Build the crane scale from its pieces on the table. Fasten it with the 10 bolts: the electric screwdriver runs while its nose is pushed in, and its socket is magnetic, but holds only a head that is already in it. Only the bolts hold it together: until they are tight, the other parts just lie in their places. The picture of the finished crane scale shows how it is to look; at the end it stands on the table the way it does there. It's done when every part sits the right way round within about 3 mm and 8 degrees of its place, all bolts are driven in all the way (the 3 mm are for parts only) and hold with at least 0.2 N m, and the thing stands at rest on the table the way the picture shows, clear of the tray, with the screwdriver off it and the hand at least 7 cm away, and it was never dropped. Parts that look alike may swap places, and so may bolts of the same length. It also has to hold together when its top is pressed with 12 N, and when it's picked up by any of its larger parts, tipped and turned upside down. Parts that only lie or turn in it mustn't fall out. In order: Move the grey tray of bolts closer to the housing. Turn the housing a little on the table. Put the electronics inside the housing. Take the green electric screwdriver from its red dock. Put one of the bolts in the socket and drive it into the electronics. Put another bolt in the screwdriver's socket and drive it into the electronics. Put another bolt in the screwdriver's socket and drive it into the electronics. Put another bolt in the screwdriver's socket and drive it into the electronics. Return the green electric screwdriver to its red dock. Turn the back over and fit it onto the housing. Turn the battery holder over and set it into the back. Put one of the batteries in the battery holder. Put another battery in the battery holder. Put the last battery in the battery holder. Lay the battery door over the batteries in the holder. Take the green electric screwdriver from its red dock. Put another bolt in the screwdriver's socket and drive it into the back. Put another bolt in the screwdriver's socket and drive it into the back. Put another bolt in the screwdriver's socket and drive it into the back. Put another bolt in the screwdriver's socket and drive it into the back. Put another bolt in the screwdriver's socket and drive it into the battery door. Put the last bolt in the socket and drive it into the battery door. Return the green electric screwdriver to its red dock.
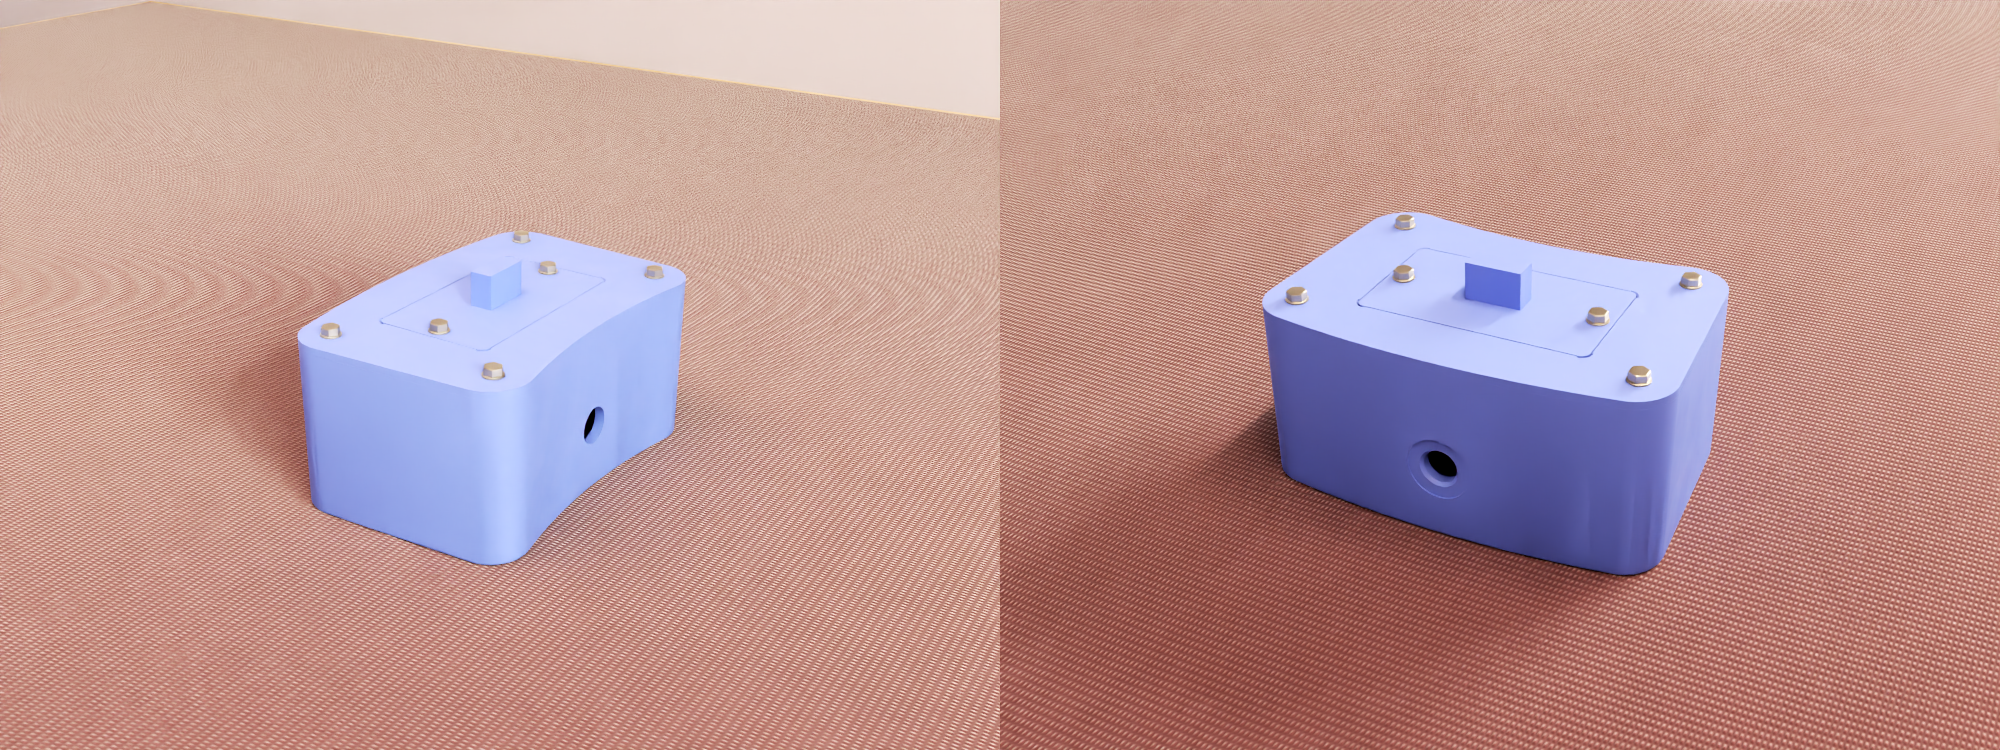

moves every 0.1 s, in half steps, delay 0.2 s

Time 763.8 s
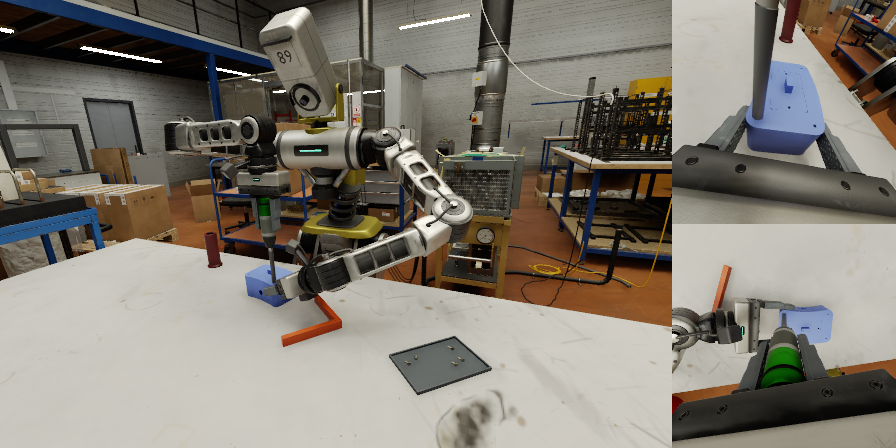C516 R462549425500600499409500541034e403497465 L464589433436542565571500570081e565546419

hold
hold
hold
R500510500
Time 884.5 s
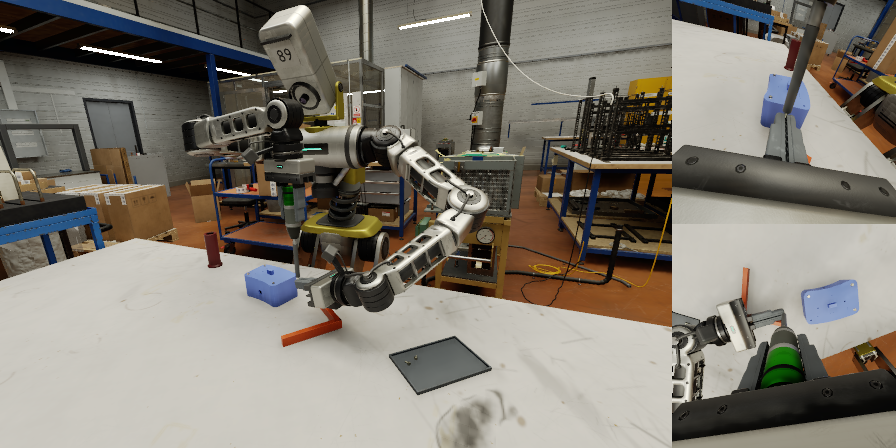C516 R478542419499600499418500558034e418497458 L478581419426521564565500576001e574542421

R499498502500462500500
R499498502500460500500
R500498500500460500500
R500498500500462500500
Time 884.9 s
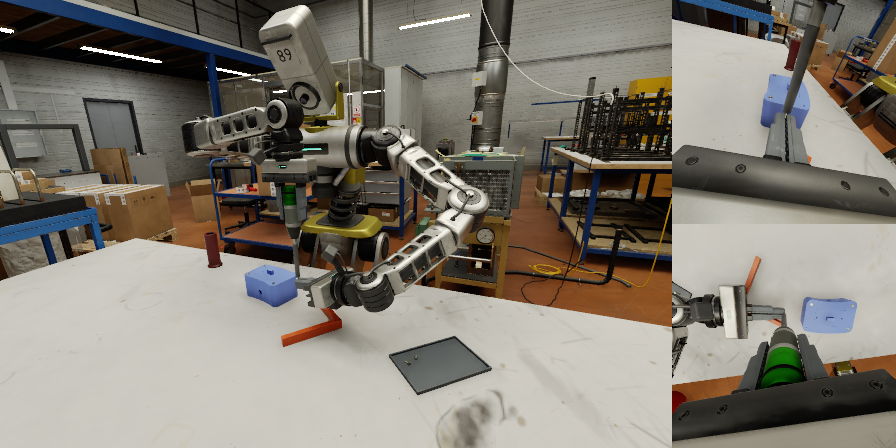C516 R478542419500600499405500532034e418497458 L478581419426521563565500576001e574542421

R500498500500462500500
R499498502500460500500
R500496500500460500500
R500498500500466500500
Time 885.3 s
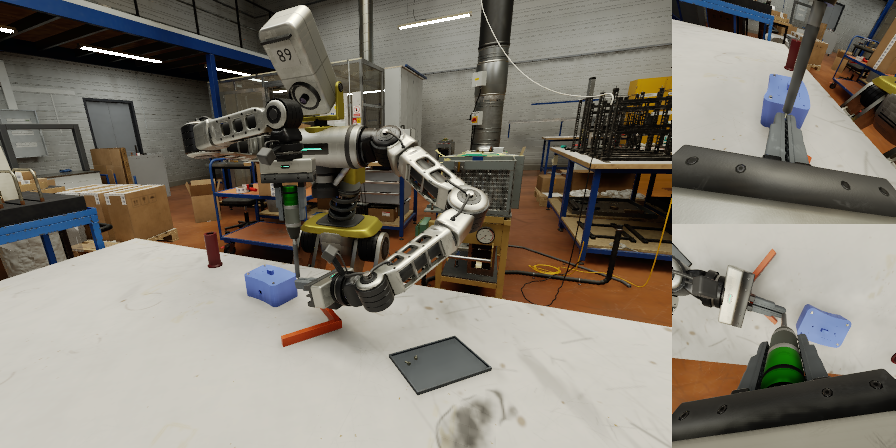C516 R478542419500600499400500503034e418498458 L478581419426521563565500576001e574542421

R502500501500486500500
R502504501499506502500
R500504500500510500500
hold
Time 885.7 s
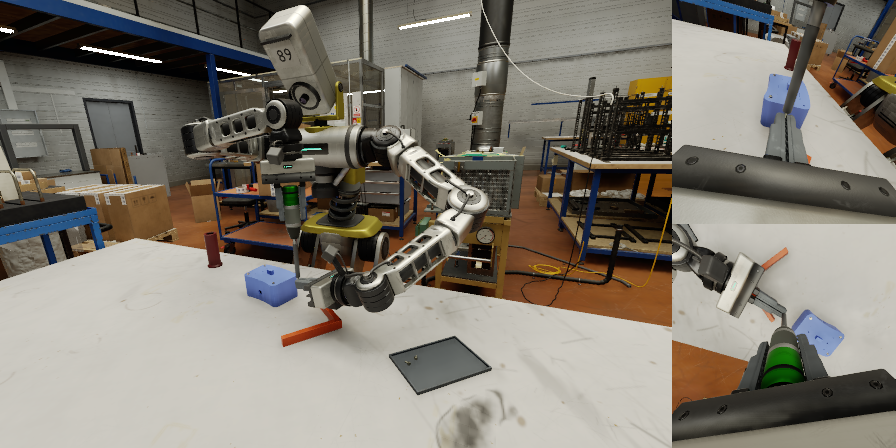C516 R478542419500600499400500491034e418498458 L478581419426521563565500576001e574542421

hold
hold
hold
hold
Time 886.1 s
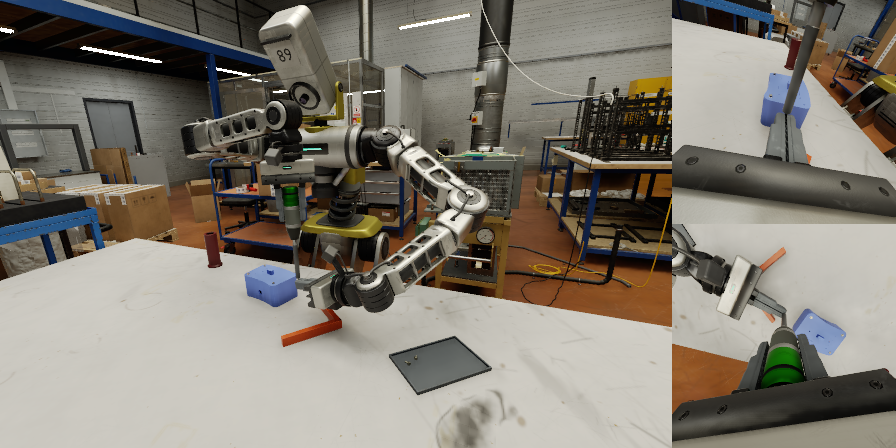C516 R478543419500600499400500493034e418498458 L478581419426521563565500576001e574542421

hold
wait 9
L500500500500500500540
L500500500500500500540
L500502500500500500540
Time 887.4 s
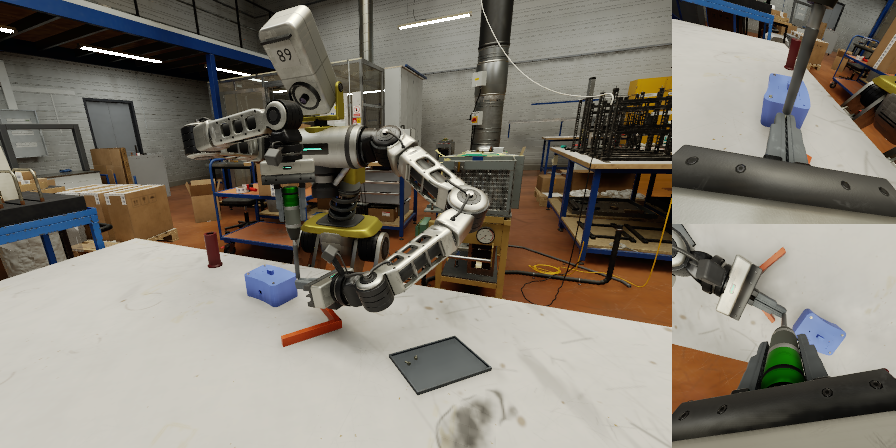C516 R478543419500600499400500493034e418498458 L478581419426521563565500576002e574542421

R500496500 L500502500500500500540
L502500501500500500540
L502500501500500500529
hold
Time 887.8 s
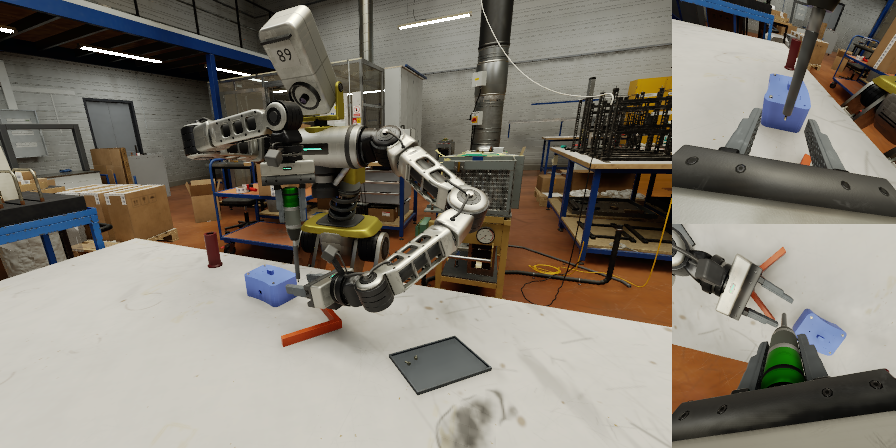C516 R478543419500600499400500493034e418499458 L478581418426521563565500576081e574542421

hold
R500494500
R500488500
R499482504500502500500 L499502502
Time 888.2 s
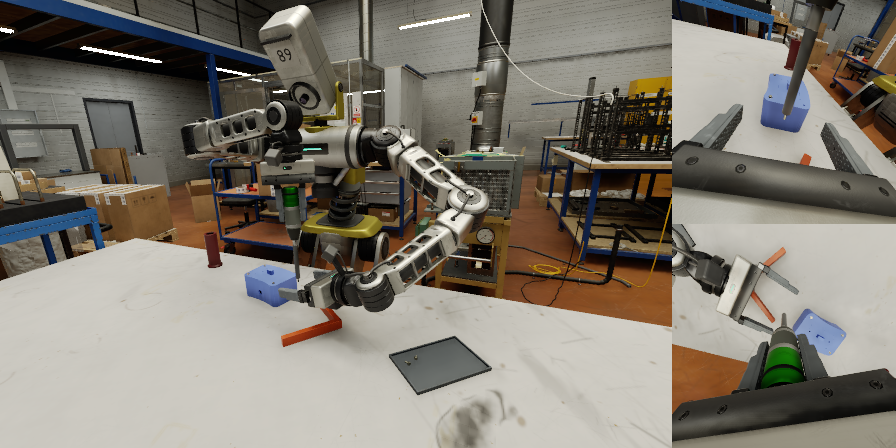C516 R478543419500600499400500493034e418498458 L478581419426521563565500576100e574542421

R497476510500508500500 L495502503498502499500
R492480522500518500500 L487508512494504492500
R486490538500532500500 L472514526486508486500
R482500553500544500500 L461520540481510482490
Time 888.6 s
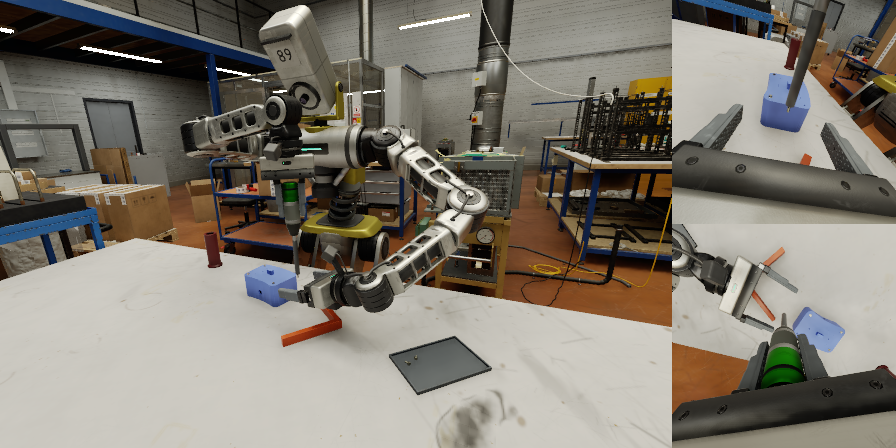C516 R478539420500600499400500497034e416496459 L477582419426522564566500576100e573542420

R478508560500552500500 L455524546481510482500e466488479
R479512556500548500500 L458524543486508486500
R485512542500536500500 L465522535492506491500
R492506525503522500500 L475518526
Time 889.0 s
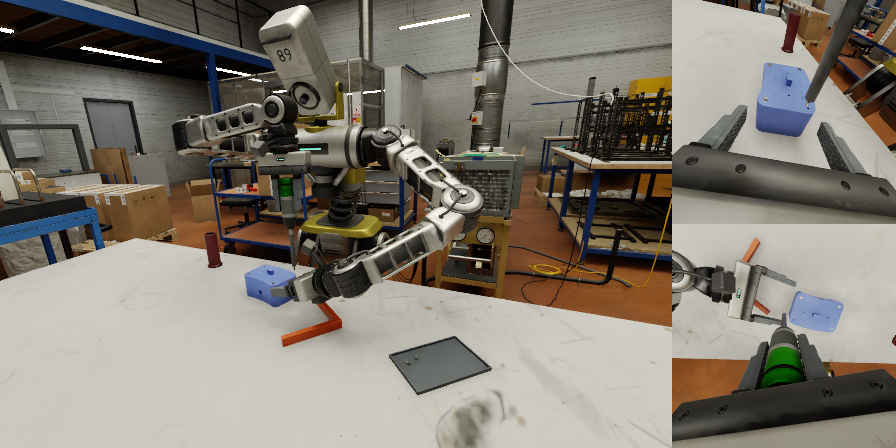C516 R474540431500600498404500530034e408496462 L469586428435539565571500571090e567540417

R497502510 L484512515498500499500
R499500502500502500500 L494508508
L497502503
L500500500500500500460
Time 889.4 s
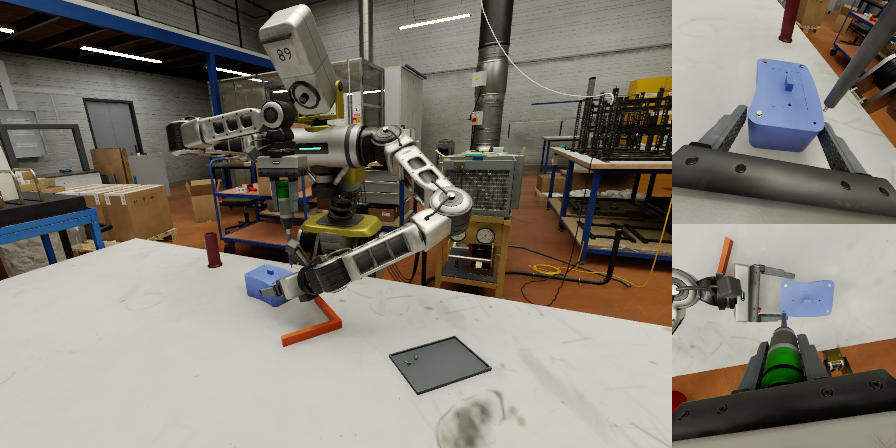C516 R472542436500600499409500542034e406497463 L464590432437543565572500569090e564541416

L500500500500500500460
L500500500500500500490
L500500500500500500490
L500500500500500500490
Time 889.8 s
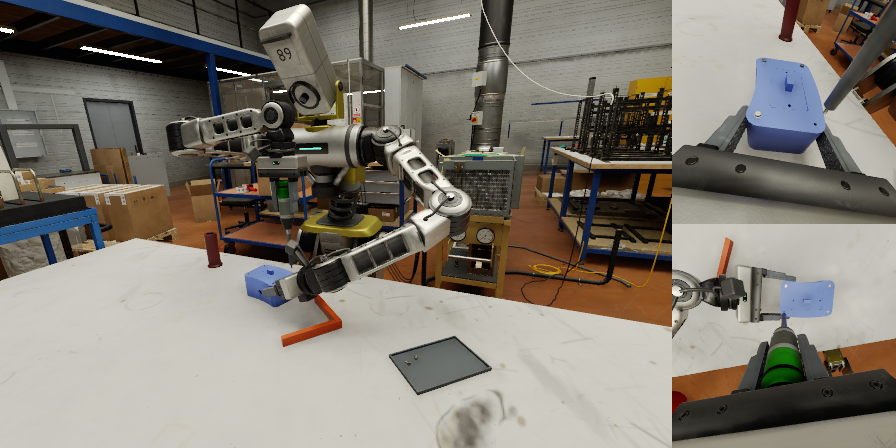C516 R472542436500600499409500542034e406497463 L464590433437543565572500569081e564541416

hold
hold
hold
hold
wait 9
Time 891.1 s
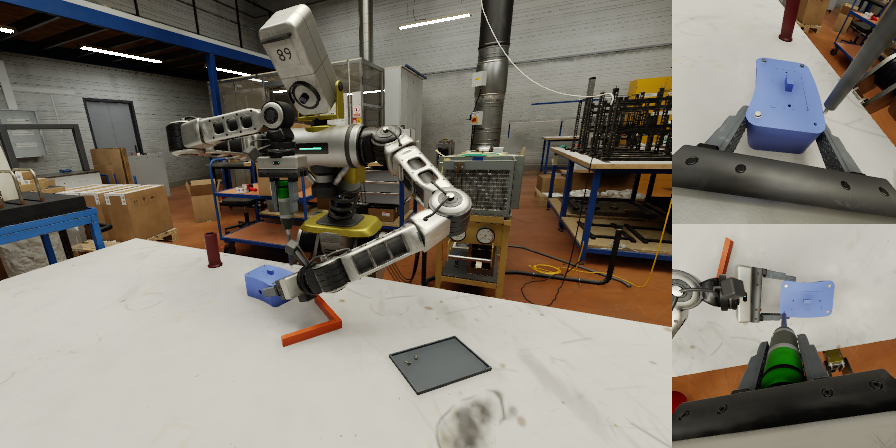C516 R472542436500600499409500542034e406497463 L464590433437543565572500569081e564541416

hold
hold
hold
hold
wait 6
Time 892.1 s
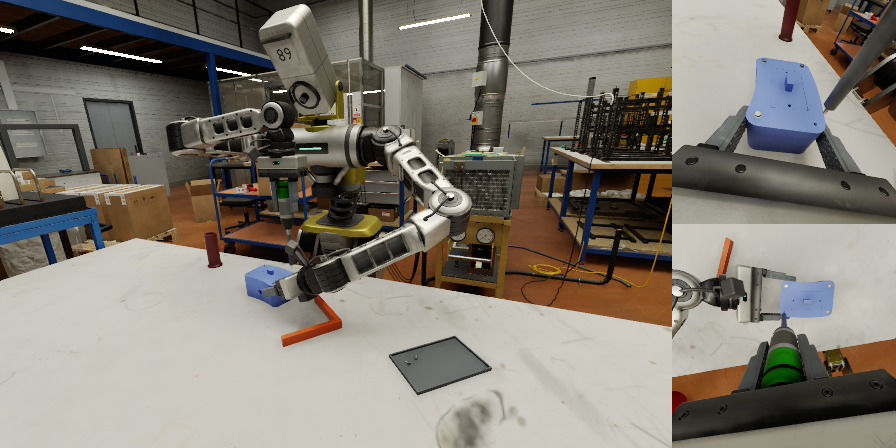C516 R472542436500600499409500542034e406497463 L464590433437543565572500569081e564541416

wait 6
R500500500
R500506500 L500502500
R500512500 L500504500
R500518500
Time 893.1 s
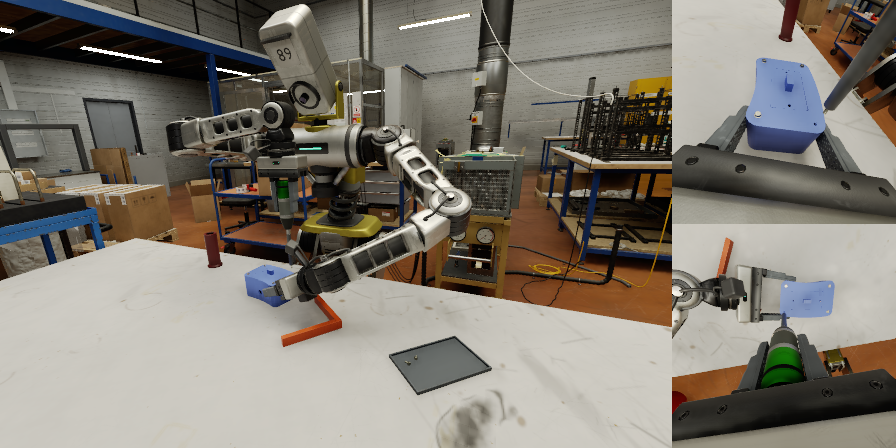C516 R472542436500600499409500542034e406497463 L464590433437543565572500569081e564541416

R500516500 L500506500
R500510500
R500504500
hold
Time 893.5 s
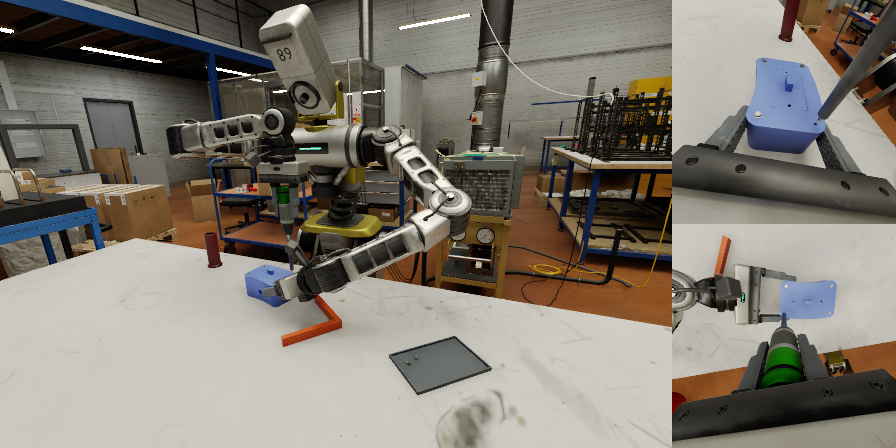C516 R472545436500600499409500542034e405499463 L464590433437543565572500569081e563542416

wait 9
R498498499
hold
hold
R498498499
hold
hold
hold
